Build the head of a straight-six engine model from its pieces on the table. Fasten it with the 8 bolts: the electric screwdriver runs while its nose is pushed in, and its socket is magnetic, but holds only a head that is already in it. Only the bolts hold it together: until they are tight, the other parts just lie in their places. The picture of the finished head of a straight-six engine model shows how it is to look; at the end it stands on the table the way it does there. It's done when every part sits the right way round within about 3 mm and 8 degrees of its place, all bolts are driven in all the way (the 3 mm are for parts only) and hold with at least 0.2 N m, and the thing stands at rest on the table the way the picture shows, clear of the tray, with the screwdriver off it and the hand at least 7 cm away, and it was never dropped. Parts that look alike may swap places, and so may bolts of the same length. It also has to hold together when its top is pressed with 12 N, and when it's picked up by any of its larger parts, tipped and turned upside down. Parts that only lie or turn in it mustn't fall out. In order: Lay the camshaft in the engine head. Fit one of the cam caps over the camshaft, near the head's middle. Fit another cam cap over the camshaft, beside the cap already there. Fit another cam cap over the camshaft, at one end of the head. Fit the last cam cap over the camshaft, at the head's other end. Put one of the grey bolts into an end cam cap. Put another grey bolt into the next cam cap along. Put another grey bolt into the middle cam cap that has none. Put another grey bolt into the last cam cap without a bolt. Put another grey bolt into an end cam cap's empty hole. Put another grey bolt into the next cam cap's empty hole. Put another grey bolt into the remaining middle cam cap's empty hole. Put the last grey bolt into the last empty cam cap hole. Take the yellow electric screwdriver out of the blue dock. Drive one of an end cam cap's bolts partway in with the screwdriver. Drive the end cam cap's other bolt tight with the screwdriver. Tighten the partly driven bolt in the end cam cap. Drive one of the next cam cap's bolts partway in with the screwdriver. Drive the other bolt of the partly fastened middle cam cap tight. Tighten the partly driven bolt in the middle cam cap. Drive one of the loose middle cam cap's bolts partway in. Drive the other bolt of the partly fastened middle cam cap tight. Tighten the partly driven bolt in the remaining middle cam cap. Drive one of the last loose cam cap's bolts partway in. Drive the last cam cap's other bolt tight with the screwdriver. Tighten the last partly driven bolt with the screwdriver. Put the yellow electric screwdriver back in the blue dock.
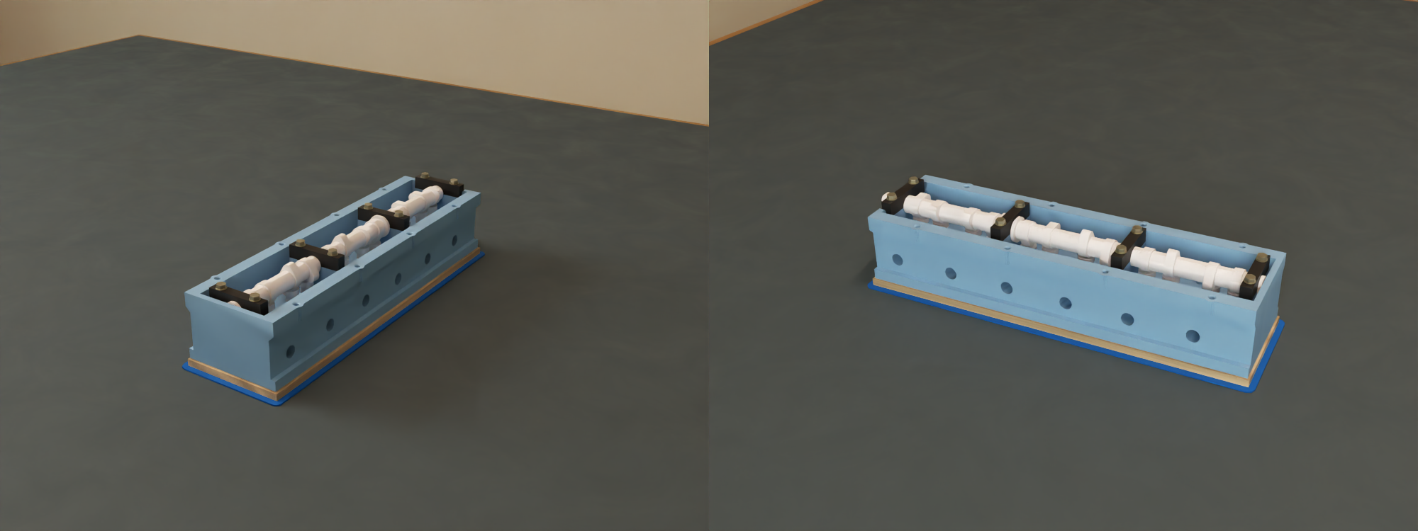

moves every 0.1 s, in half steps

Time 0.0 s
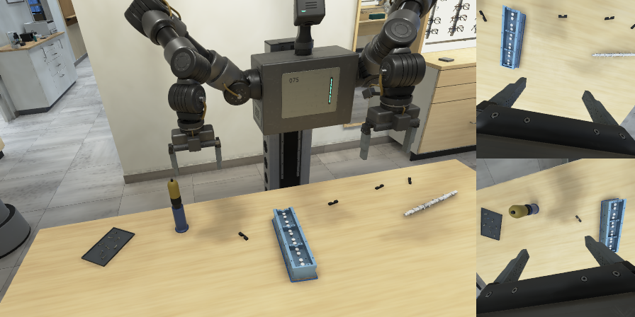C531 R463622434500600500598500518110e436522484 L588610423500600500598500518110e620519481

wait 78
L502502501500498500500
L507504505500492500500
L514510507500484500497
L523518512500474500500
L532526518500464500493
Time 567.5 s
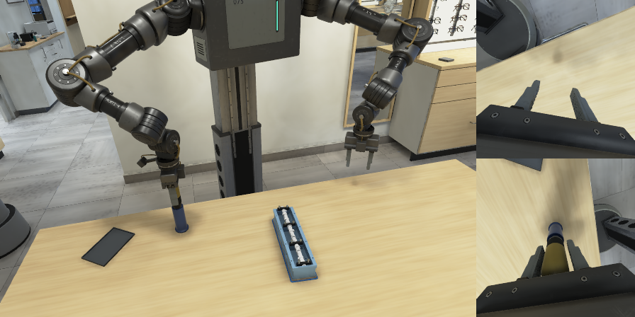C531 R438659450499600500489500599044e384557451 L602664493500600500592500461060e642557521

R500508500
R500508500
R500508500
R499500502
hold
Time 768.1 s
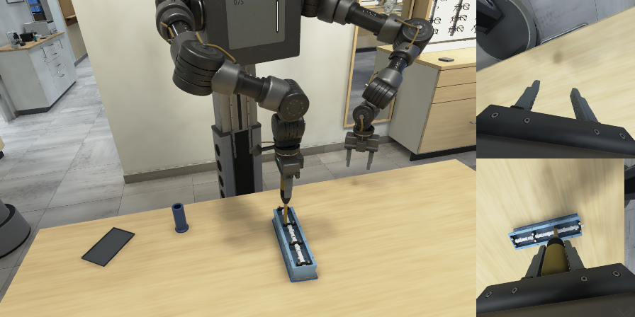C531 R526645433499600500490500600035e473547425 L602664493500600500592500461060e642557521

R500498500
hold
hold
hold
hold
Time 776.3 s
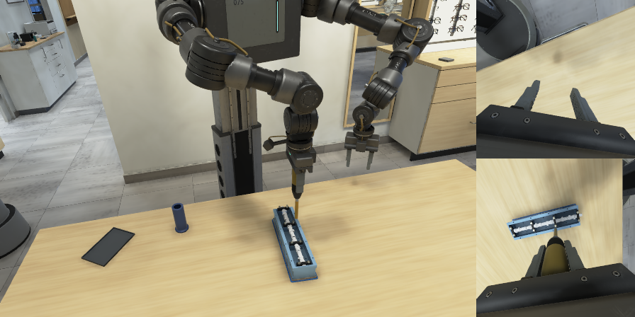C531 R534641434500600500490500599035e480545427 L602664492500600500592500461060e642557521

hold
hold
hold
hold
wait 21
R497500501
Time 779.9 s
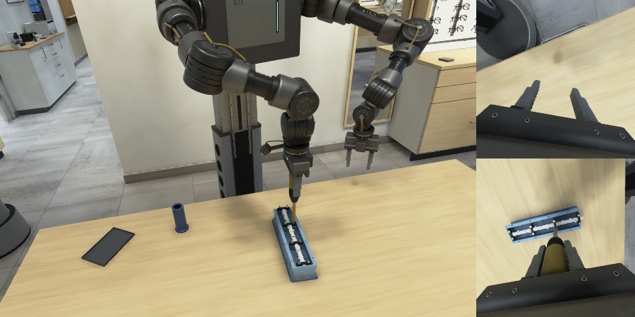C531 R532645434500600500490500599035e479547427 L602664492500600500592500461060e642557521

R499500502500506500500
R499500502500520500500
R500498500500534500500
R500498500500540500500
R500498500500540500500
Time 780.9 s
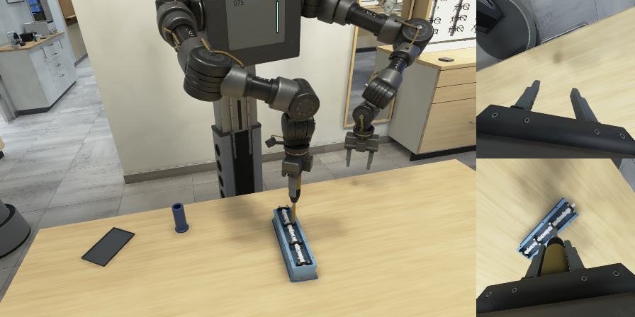C531 R532645434499600500545500589035e478551428 L602664492500600500592500461060e642558521

R500498500500500500500
R500498500498480499500
R500498500498466499500
R499498502500460500500
R499498502500460500500
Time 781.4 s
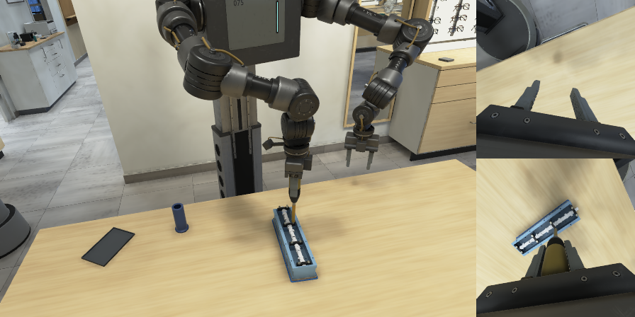C531 R532645434500600500523500597035e478550428 L602664493500600500592500461060e642558521

R500498500500460500500
R500498500500460500500e507484498
R498498499500460500500
R498498499500466500500
hold
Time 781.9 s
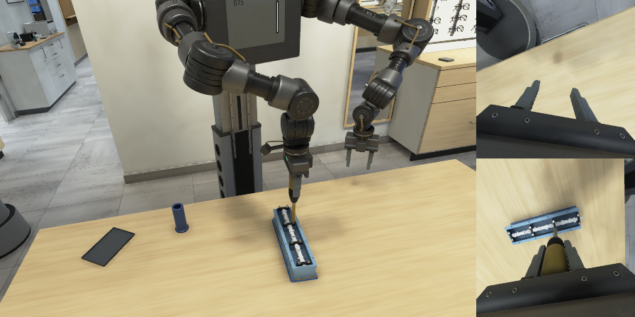C531 R532645434500600500490500600035e479547427 L602664493500600500592500461060e642558521

hold
R499498502
hold
hold
R500498500500498500500
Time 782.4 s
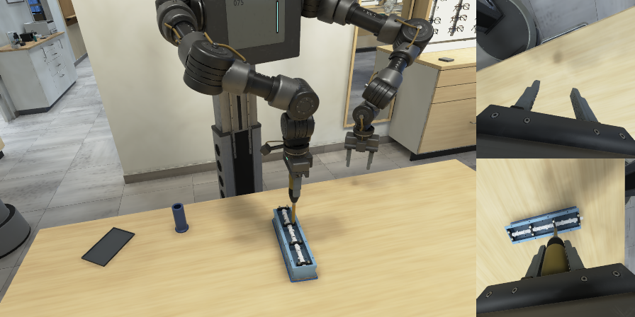C531 R532645434500600500490500600035e479547427 L602664492500600500592500461060e642558521

hold
R500498500500500500500
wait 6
R497502501
R498504499
R498506499
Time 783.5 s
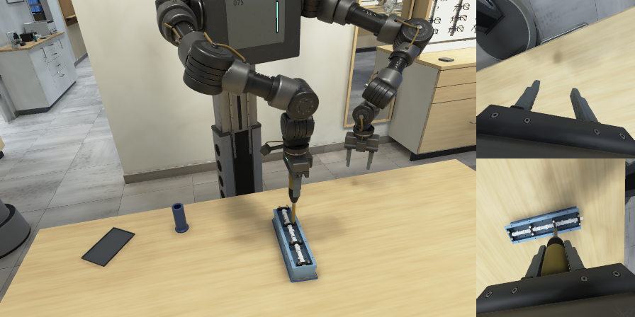C531 R532645434500600500490500599035e479547427 L602664493500600500592500461060e642558521

R500506500
R500506500
hold
hold
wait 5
R500506500
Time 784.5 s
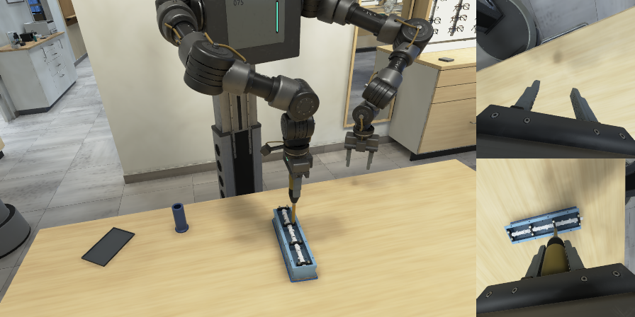C531 R532645434500600500490500599035e479548427 L602664493500600500592500461060e642558521

hold
R498506499
hold
R497506501
hold
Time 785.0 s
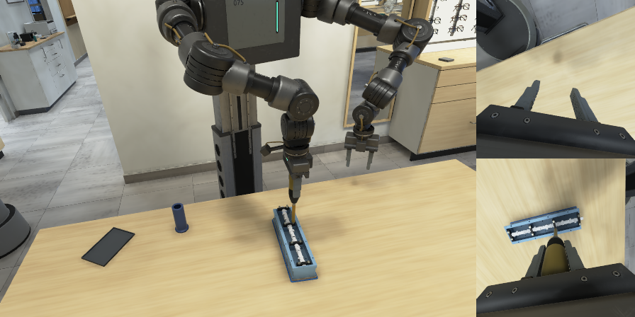C531 R532645434500600500490500599035e479548427 L602664493500600500592500461060e642558521

hold
R500506500
R500508500
hold
hold
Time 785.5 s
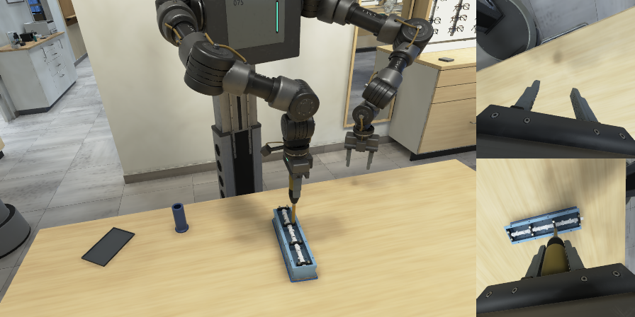C531 R532646434499600500490500599035e479548427 L602664493500600500592500461060e642558521

hold
hold
hold
hold
hold
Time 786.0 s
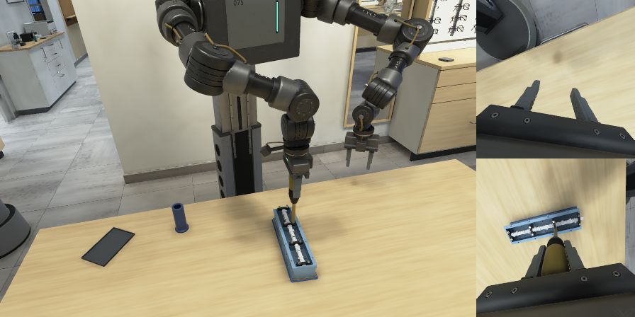C531 R532646434499600500490500599035e479548428 L602664493500600500592500461060e642558521

hold
hold
hold
hold
R500506500
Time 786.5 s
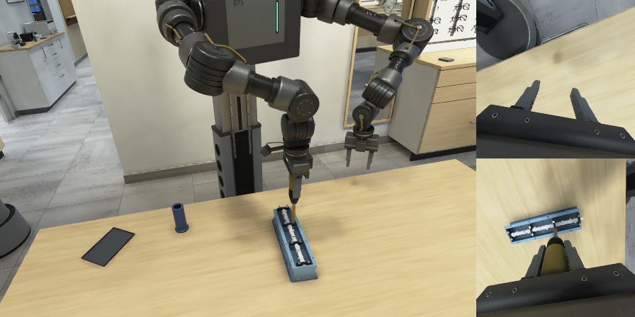C531 R532646434500600500490500599035e479548428 L602664493500600500592500461060e642558521

hold
hold
hold
hold
R499506502
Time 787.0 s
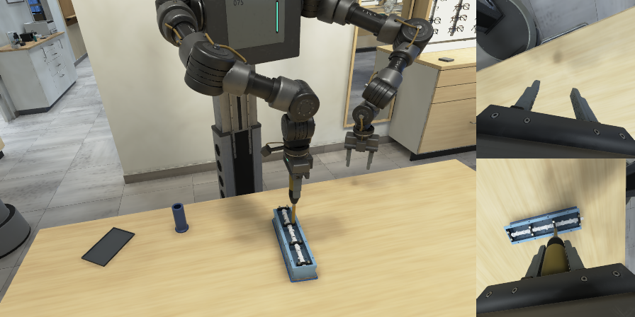C531 R532646434499600500490500599035e480548428 L602664493500600500592500461060e642558521

hold
hold
R497506501
hold
R497508501
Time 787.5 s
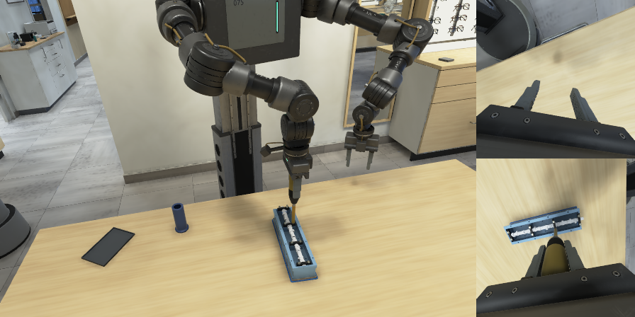C531 R532646434500600500490500599035e479548427 L602664493500600500592500461060e642558521

hold
hold
hold
hold
hold
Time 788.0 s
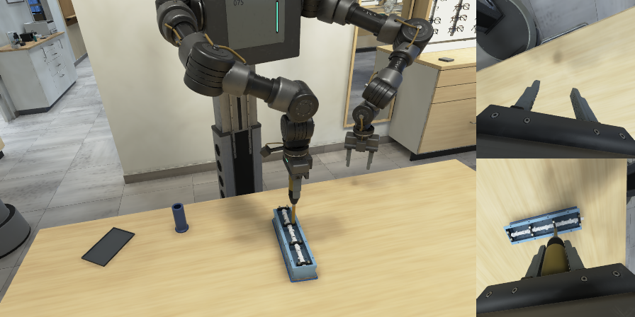C531 R532646434500600500490500599035e479548428 L602664493500600500592500461060e642558521

hold
hold
R500508500
hold
hold
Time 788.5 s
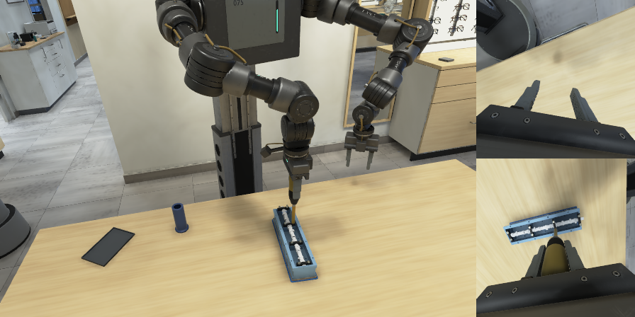C531 R532646434500600500490500599035e480549428 L602664493500600500592500461060e642558521

hold
hold
hold
hold
hold
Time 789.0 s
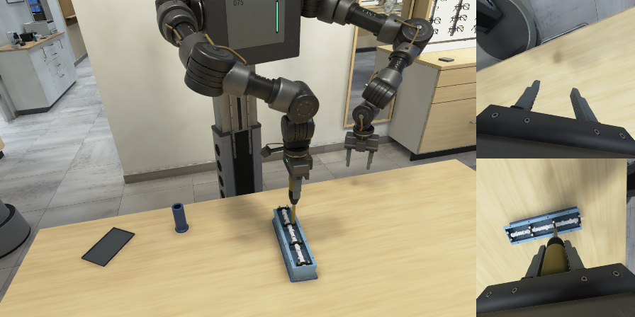C531 R532647434500600500490500599035e480549428 L602664493500600500592500461060e642558521

hold
hold
hold
hold
hold
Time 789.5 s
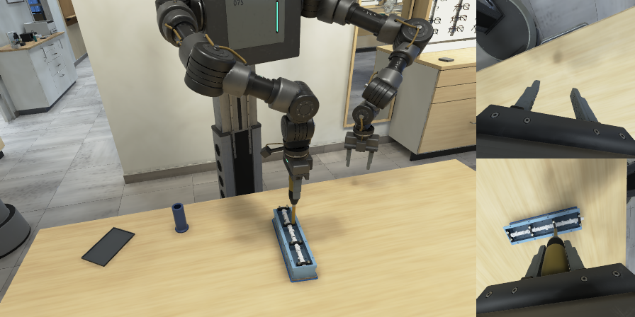C531 R532647434500600500490500599035e480549428 L602664493500600500592500461060e642558521

hold
hold
hold
R499502502
R499500502
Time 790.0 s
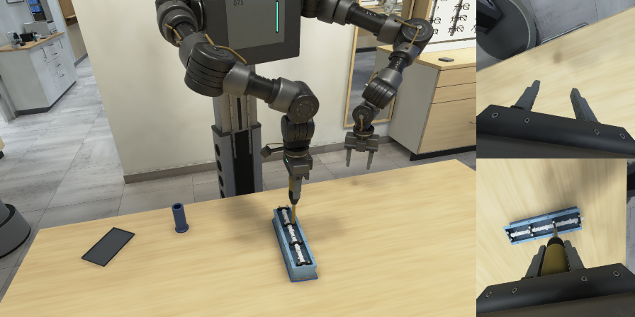C531 R532647434500600500490500599035e479549428 L602664493500600500592500461060e642558521

R500500500
R500500500
hold
hold
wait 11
R499502502
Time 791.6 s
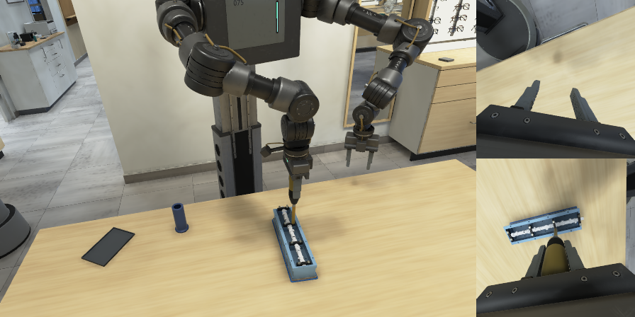C531 R532646434500600500490500599035e479548428 L602664493500600500592500461060e642558521

hold
R500504500
R498506499
hold
hold
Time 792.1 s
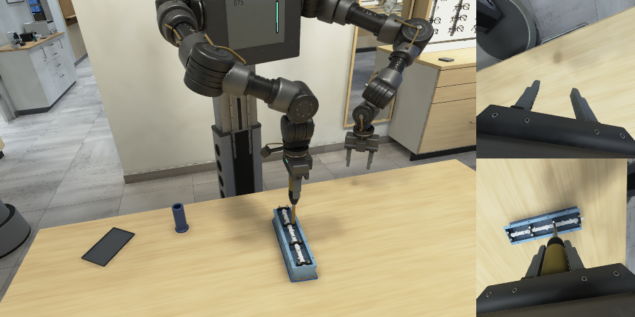C531 R532647434500600500490500599035e479549428 L602664493500600500592500461060e642558521

R500506500
hold
hold
hold
hold
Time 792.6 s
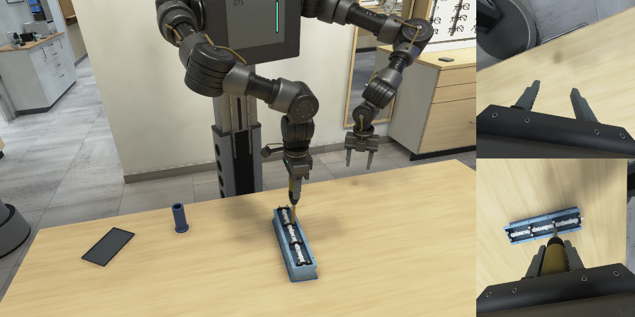C531 R532647434500600500490500599035e479549428 L602664493500600500592500461060e642558521

hold
hold
hold
R500506500
hold
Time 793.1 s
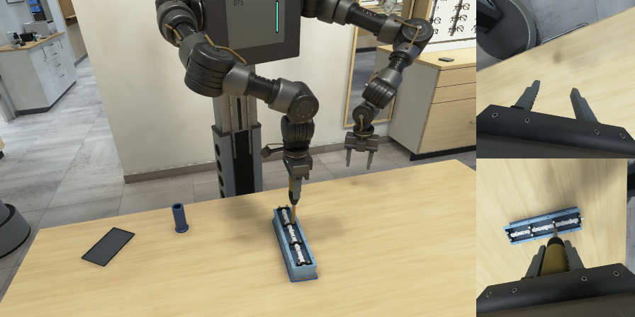C531 R532647434500600500489500599035e479549428 L602664493500600500592500461060e642558521

hold
hold
hold
hold
hold
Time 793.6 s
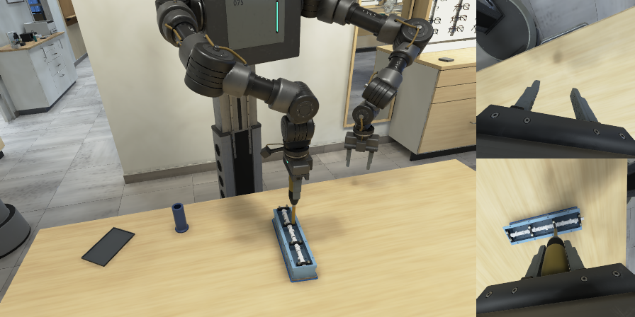C531 R532647434500600500489500599035e480549428 L602664493500600500592500461060e642558521

hold
hold
hold
R499502502
R497500501
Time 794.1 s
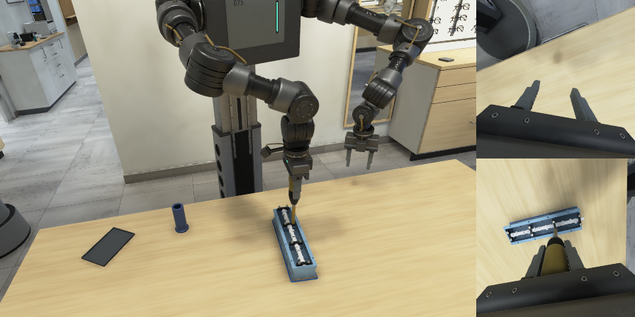C531 R532647434500600500490500599035e479549428 L602664493500600500592500461060e642558521

R497500501
R500500500
hold
hold
hold
